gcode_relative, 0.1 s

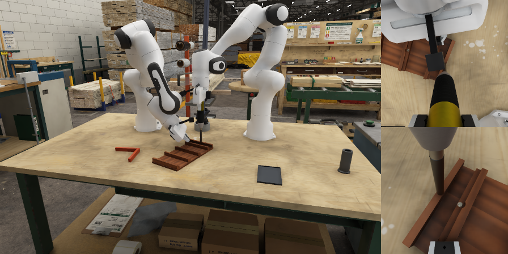R 292 -17 40, -10 67 -74, 99 16 1, 0. L 276 54 221, -1 0 -100, -100 0 1, 35. Camera 1548 340 538, -92 -25 -31, -25 97 -2

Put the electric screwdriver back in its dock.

T1 G91 G1 X0.0 Y0.0 Z0.0 A0.0 B0.0 C0.0 S5.0
T2 G91 G1 X0.0 Y0.1 Z5.0 A0.0 B0.0 C0.0 S27.3
